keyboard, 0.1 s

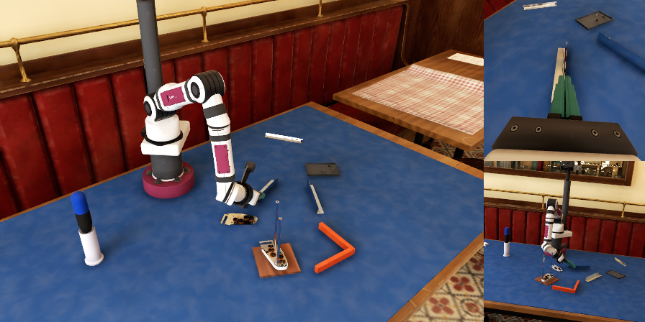R 56 784 1069, 39 57 72, 83 12 -54, 0. Camera 804, 0 52 85, 100 0 0

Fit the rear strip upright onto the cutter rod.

> r7
